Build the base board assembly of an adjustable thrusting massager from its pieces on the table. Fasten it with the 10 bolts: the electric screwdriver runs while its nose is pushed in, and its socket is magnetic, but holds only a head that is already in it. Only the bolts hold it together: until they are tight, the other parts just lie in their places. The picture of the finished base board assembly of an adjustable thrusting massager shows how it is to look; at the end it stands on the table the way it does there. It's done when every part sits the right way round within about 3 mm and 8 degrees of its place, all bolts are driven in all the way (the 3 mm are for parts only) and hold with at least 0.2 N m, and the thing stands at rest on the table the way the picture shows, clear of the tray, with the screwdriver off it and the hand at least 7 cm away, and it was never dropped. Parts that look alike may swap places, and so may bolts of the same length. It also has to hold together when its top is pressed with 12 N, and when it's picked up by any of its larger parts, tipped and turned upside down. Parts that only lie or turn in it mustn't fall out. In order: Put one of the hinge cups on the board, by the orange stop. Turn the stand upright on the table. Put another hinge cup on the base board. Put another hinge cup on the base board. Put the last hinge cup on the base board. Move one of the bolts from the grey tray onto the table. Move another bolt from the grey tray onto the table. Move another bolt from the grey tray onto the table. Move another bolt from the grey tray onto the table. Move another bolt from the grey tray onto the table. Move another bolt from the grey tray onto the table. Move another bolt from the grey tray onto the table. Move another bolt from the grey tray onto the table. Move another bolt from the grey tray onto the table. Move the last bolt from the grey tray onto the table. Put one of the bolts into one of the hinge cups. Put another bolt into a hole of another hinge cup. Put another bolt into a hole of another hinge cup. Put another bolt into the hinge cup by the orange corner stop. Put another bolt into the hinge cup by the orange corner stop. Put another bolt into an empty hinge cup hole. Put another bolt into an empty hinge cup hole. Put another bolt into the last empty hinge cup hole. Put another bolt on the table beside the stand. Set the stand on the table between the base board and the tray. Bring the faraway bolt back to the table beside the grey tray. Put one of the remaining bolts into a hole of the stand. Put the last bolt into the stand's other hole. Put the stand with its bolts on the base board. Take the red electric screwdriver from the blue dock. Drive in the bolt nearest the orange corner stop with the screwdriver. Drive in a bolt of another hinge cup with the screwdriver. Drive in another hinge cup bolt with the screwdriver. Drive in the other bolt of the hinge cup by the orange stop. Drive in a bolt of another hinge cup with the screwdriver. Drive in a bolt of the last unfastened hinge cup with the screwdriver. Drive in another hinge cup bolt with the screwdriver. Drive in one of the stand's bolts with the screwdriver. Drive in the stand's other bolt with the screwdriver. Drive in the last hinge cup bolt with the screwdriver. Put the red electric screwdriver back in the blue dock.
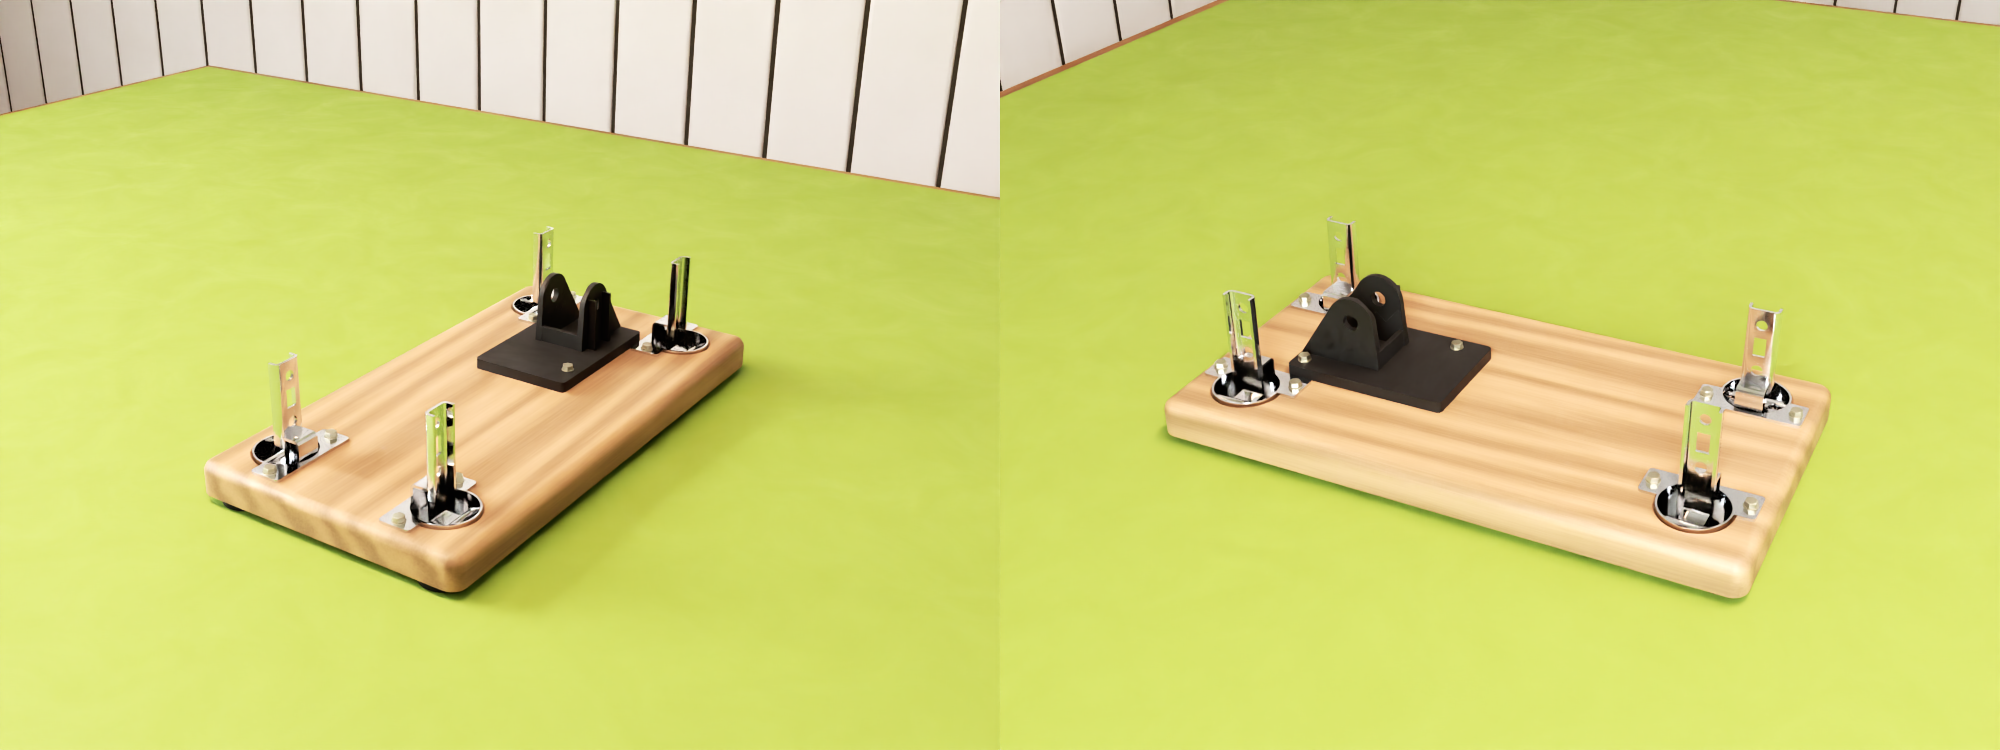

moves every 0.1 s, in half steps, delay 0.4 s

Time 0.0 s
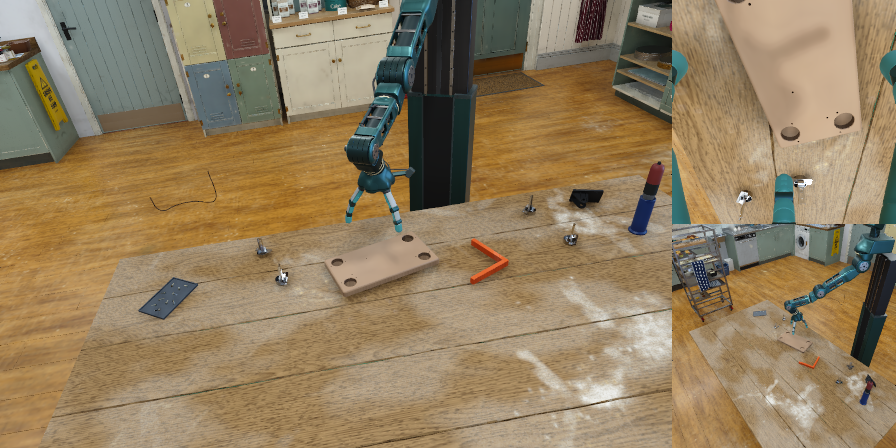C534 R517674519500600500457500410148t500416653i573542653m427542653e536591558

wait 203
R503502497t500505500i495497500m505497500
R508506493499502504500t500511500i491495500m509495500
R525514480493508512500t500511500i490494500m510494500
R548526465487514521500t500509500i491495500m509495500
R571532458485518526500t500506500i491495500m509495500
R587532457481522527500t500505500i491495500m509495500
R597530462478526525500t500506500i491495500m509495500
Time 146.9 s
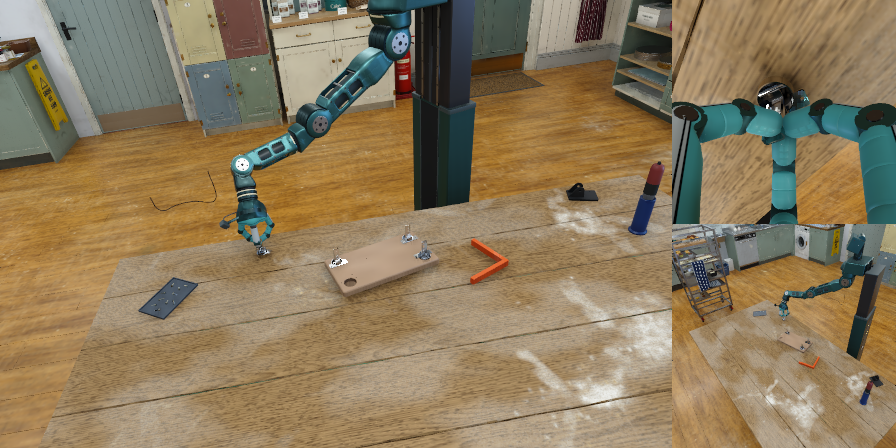C534 R424704538500600501482499598002t500490636i507504636m492505636e475627587

R520472477500492500500m505496496
R532476461500488500500m505496496
R541478450500486500500m505496496
R548480450500484500500m505496496
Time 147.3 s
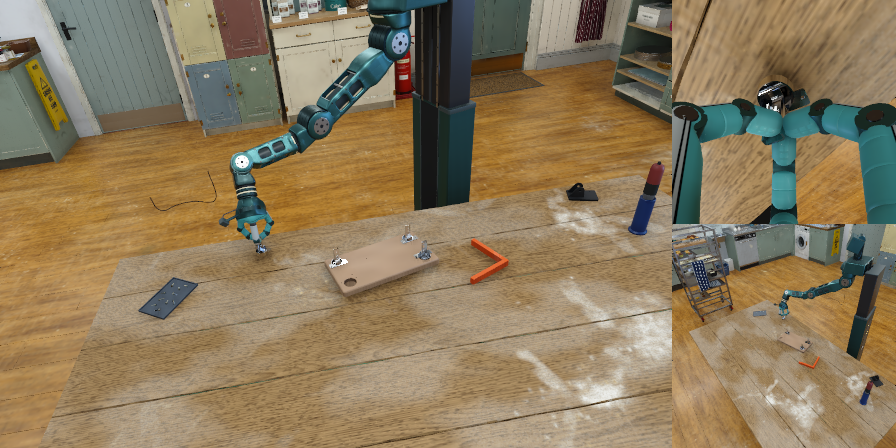C534 R424700538500600500481500598002t500490636i507504636m492505636e476629588

R550482451500482500500m505496496
R553486453500482500500m505496496
R555488454500484500500m505496496
R555490454499484498500m505496496
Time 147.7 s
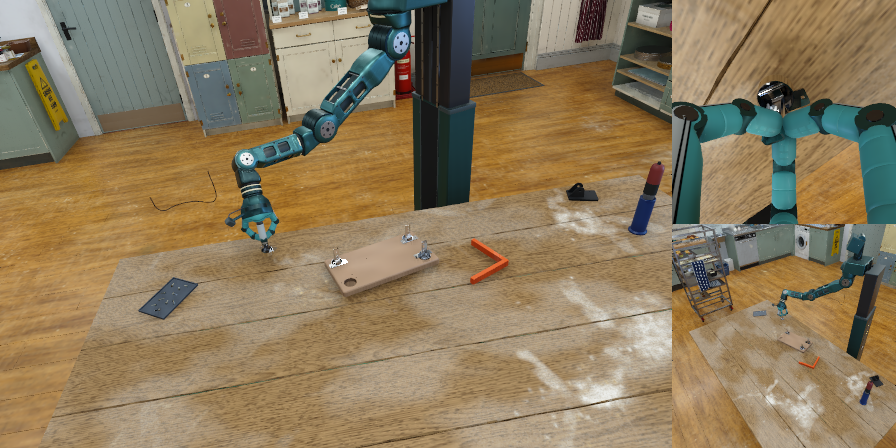C534 R432695529500600500472500596002t500490636i507504636m492505636e480631584

R555490454499482498500m505496496
R555490454500482500500i497498498m505496496
R559494455500484500500i497498498m505496496
R563494458498484501500m505495496
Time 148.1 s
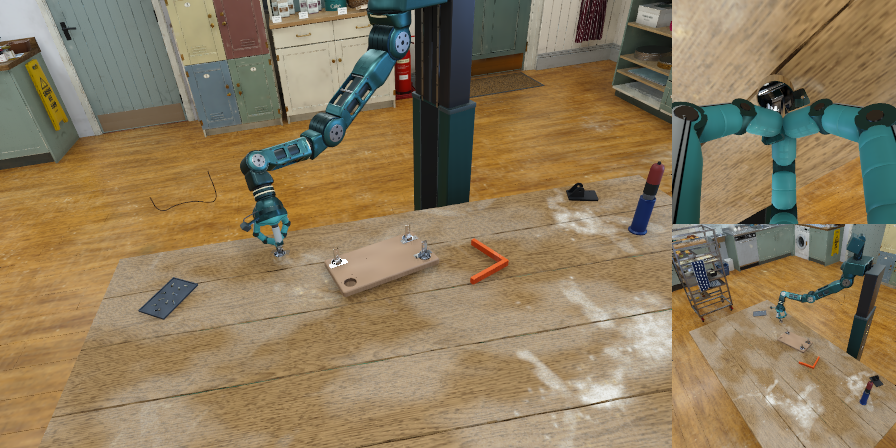C534 R443692519500600501460499591002t500490636i507504636m492505636e485632579

R564494462498482499500m505495496
R562494464499482498500m505495496
R559496466500484500500m504495496
R555498469500486500500m504495496
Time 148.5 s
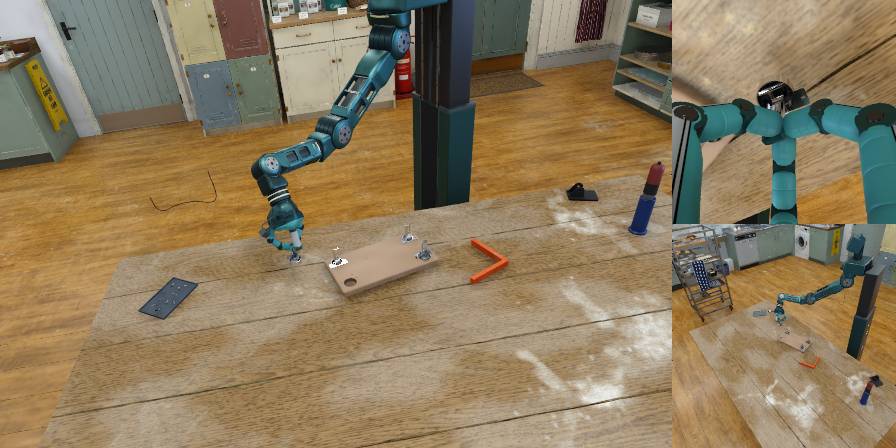C534 R456691509500600501448499585002t500490636i507504636m492505636e490632573

R554498471500486500500m504495496
R556500471500484500500m504495496
R558502472500484500500m504495496
R561504473499484498500m504495496
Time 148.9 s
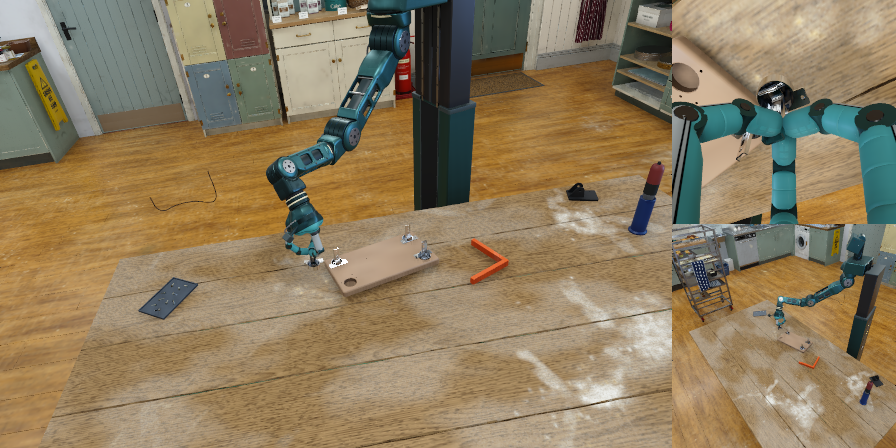C534 R469690501500600500437500578002t500490636i507504636m492505637e497633568

R558508478499486498500m504495496
R549512483500488500500i498498498m504495496
R538516488500490500500i498498498m504495496
R521516494i498498498m504495496
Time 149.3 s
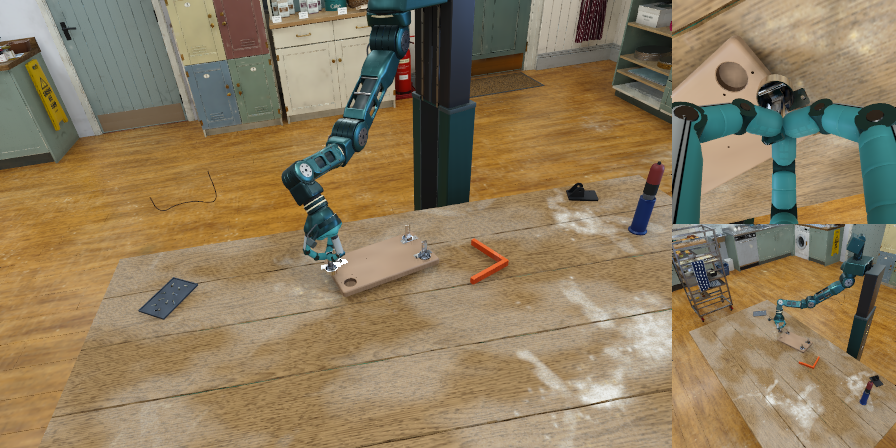C534 R482690494500600500429500570002t500490636i507504636m492505637e502632564

R510516497i498498498m504495496
R502512499i498498498m504495496
R498506501i498498499m504495496
R499502502i498498499m504495496
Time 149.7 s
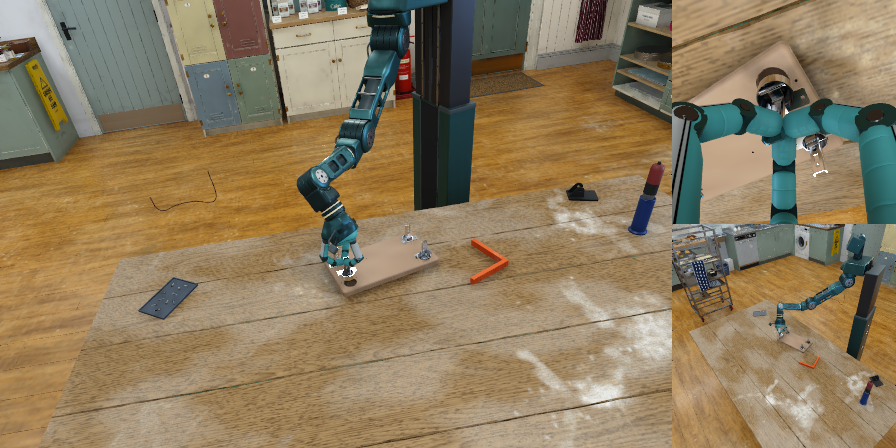C534 R492693491500600500423500564002t500490636i507504636m492505637e507632561

Ri498498499m504495496
Ri498498498m504495496
Ri498498498m504495496
Ri498498498m504495496
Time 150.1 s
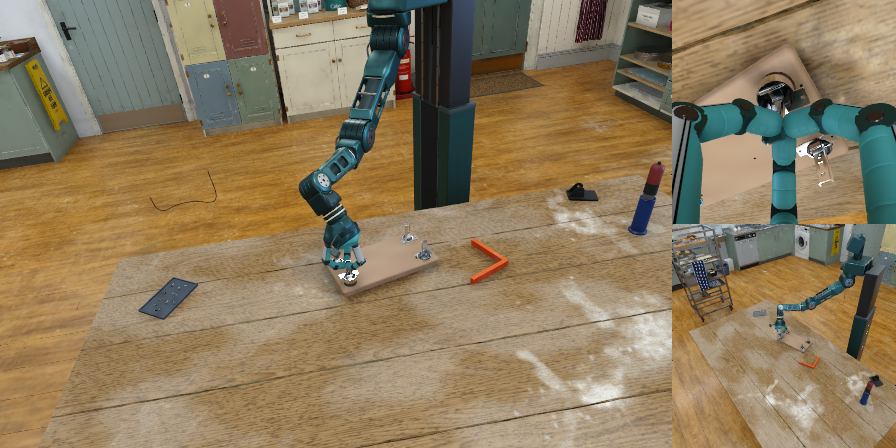C534 R492695491500600500423500564002t500490636i507504636m492505637e508632561

Ri498498498m504495496
Ri498498499m504495496
Ri498498499m504495496
Ri498498499m504495496
Ri498498498m504495496
Ri498498498m504495496
Ri498498498m504495496
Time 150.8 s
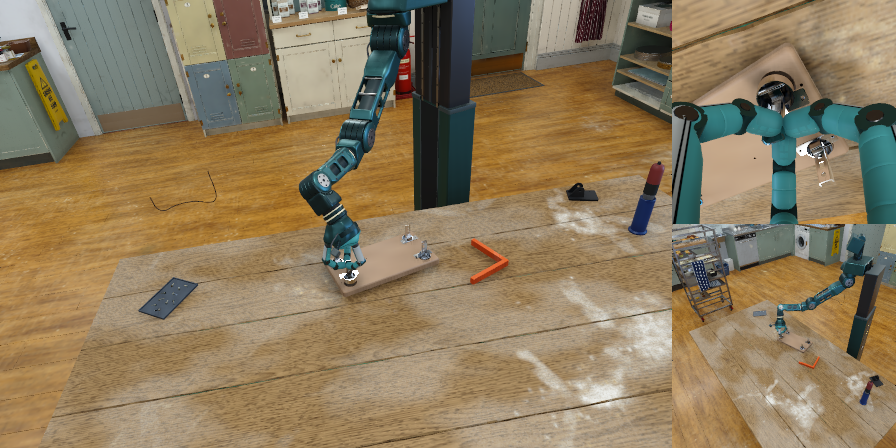C534 R492695491500600500423500564002t500490636i507504636m492505637e508632561

Ri498498499m504495496
Ri498498499m504495496
Ri498498499m504495496
Ri498498498m504495496
Ri498498498m504495496
Ri498498498m504495496
Ri499498498m504495496
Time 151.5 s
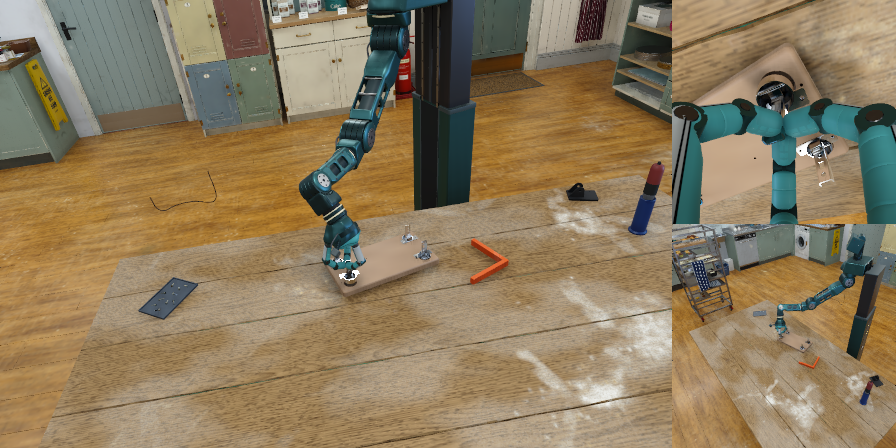C534 R492695491500600500423500564002t500490636i507504637m492505637e508632561

Ri499498498m504495496
Ri499498499m504495496
Ri499498499m504495496
Ri499498499m504495496
Ri498497499m504495496
Ri498497499m504495496
Ri499497499m504495496
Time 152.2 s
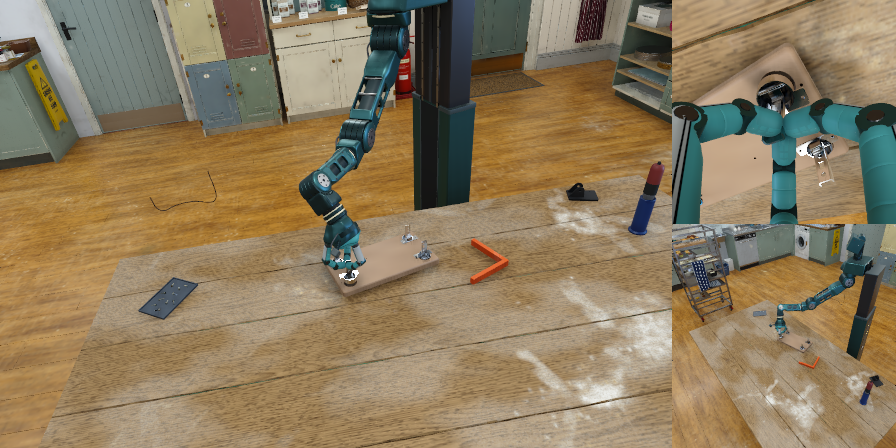C534 R492695491500600500423500564002t500490636i507504636m492505637e508632561

R498500501498498501500i499498498m504495496
R497504503491492497500i499498498m504495496
R495508506483488493500i499497498m504495496
R496508507481488493500i499497499m504495496
R496508507484488494500t500505496i499497499m504495496
R499508504491492497500i499497499m504495496
Ri499497499m504495496
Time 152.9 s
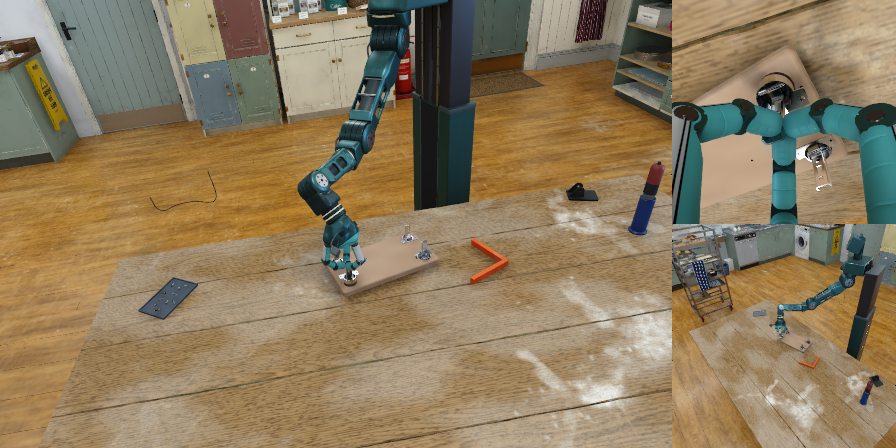C534 R492696491502600496421504561002t500490636i507504636m492505637e507633562

R500504500i499497499m504495496
R499504502i499497499m504495496
Ri499497498m504495496
R499500504i499497498m504495496
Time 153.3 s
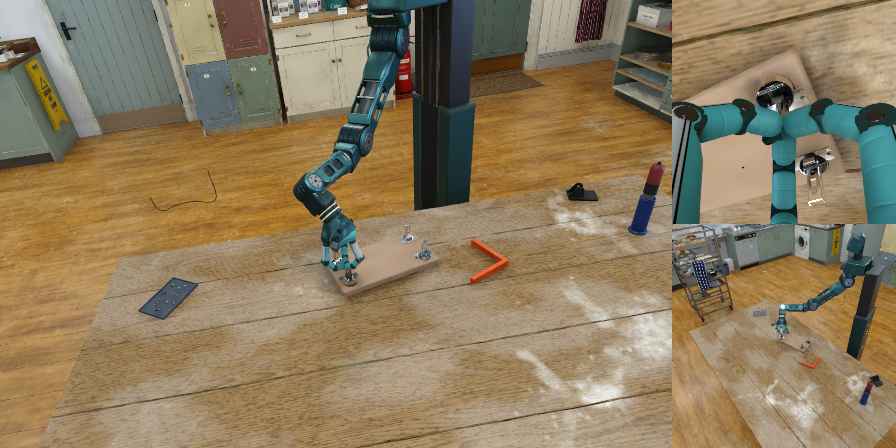C534 R491697492506599486417513554002t500490636i507504636m492505637e506638567

R499500504i499497498m504495496
R499500504i499497499m504495496
R500500500504500501500i499497499m504495496
R501500496509500503500i499497499m504495496
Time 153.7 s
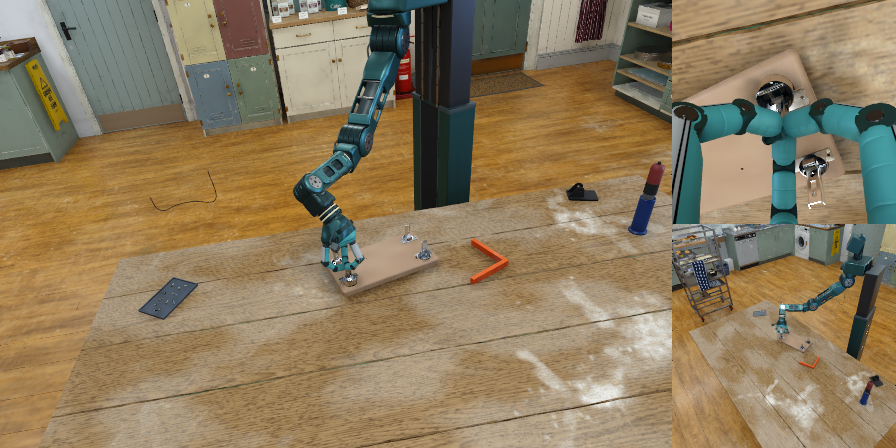C534 R491698492506599486417513554002t500490636i507504636m492505637e506638567

R502500493512500505500i499497499m504495496
R503500495512500505500i499497499m504495496
R503502495512500505500i499497499m504495496
R502502493512500505500i499497499m504495496
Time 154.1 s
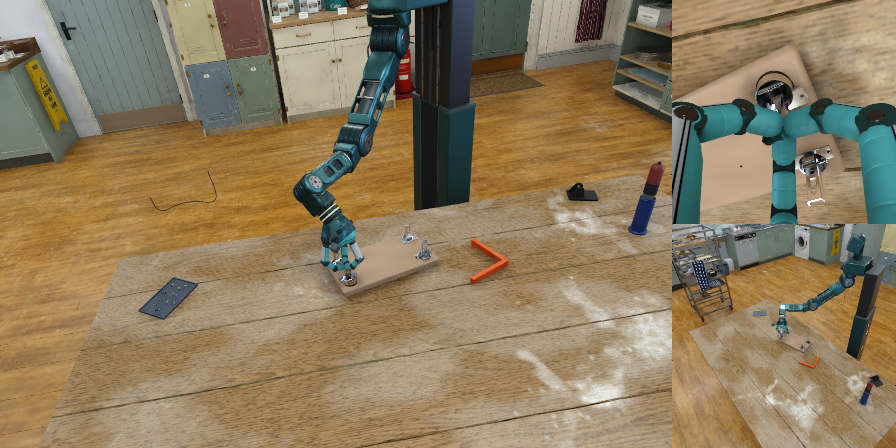C534 R491698493505599488417511555002t500490636i507504636m492505637e506638567

R502502493512500505500i499497499m504495496
R502502493510500505500i499497499m504495496
R501504496505500503500i499497499m504495496
R501506498i499497498m504495496
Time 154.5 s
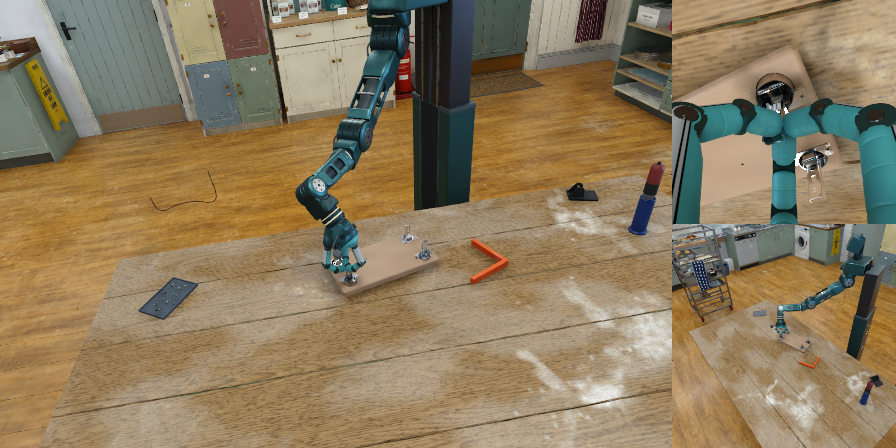C534 R492699492502600497417503555002t500490636i507504636m492505637e506631562

R500506500i499497498m504495496
R501506502i499497498m504495496
Ri499497499m504495496
Ri499497499m504495496
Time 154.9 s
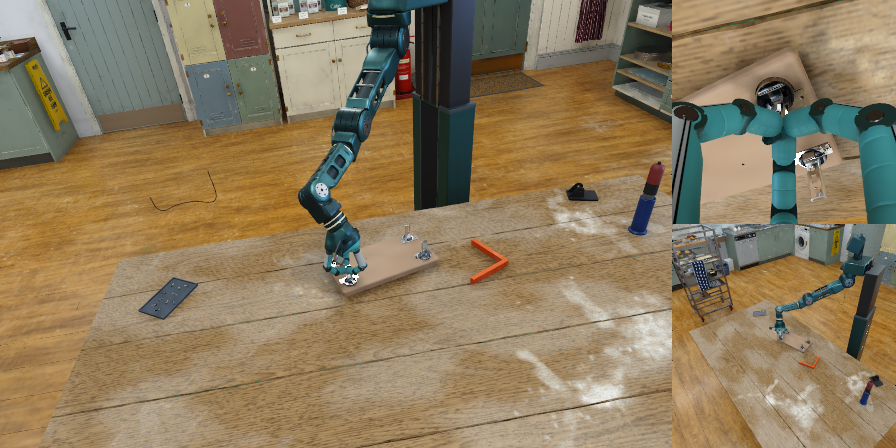C534 R492700491499600504417497555002t500490636i507504637m492505637e505621555

Ri499497499m504495496
Ri499497499m504495496
Ri499497499m504495496e498480492
Ri499497499m504495496
Ri499497499m504495497
Ri499497499m504495497
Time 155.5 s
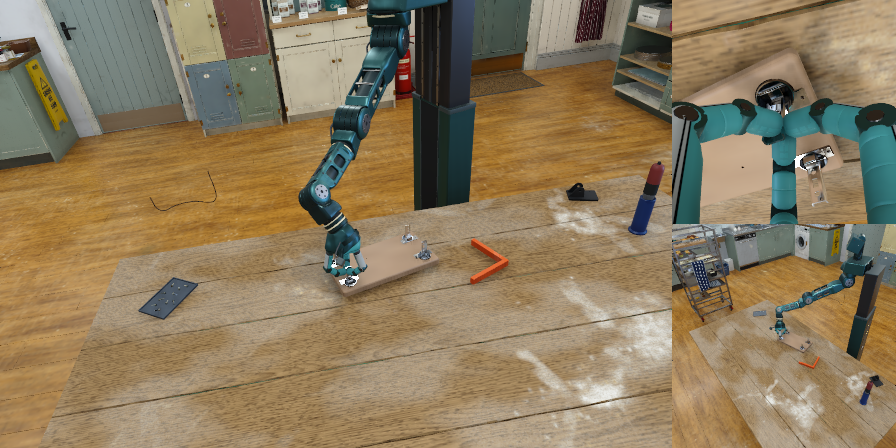C534 R492701491499600503417498555002t500490636i507504636m492505636e505618554

Ri499497499m504495497
Ri499497498m504495496
Ri499497498m504495496
Ri499497498m504495496
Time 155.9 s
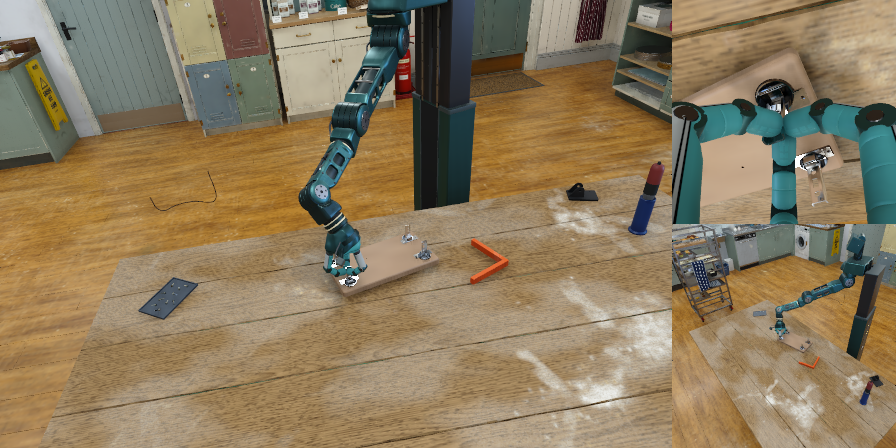C534 R492701491499600503417498555002t500490636i507504636m492505636e504616553

Ri499497499m504495496
Ri499497499m504495496
Ri499497499m504495496
Ri499497499m504495496
Ri499497499m504495496
Ri499497499m504495496
Ri499497499m504495497
Rt500504497i499497498m504495496
Ri499497498m504495496
Ri499497498m504495496
Ri499497499m504495496
Ri499497499m504495496
Ri499497499m504495496
Rt500503498i499497499m503496497
Rt500501499i500499500m501499499
Rt500499500i501500500m499500500
Rt500498500i501501500m499501500
Rt500498500i502501500m498501500
Rt500497500i503501500m497502500
Rt500495500i505503500m495503500
Rt500495500
Rt500497501
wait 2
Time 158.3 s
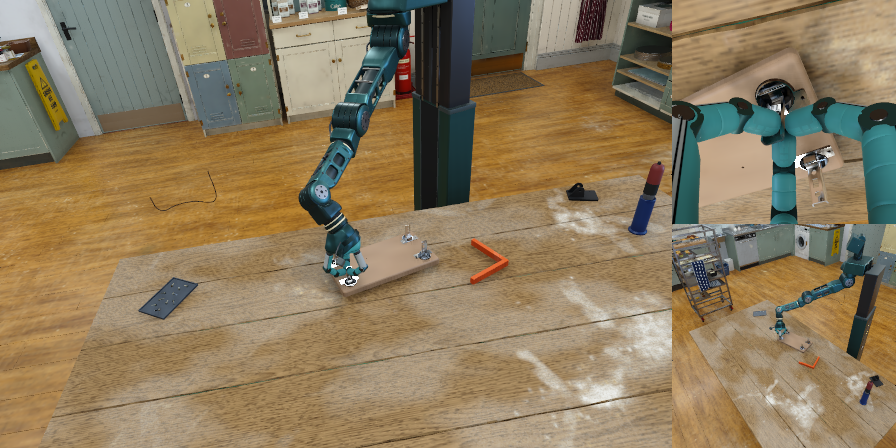C534 R492701491499600503417498555006t500488636i509505636m490506636e504616553

Rt500501500
hold
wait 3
Rt500499500i501501500m499500500
R500492500t500497500i503502500m497502500
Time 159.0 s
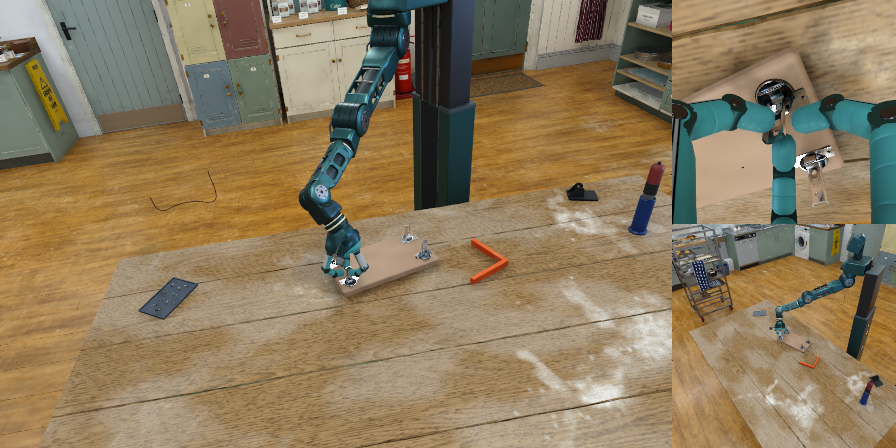C534 R492701491499600503417498555015t500484637i513508637m486508636e504616553

R498480501
R498480499500500500500
R500488500
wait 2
R500502500
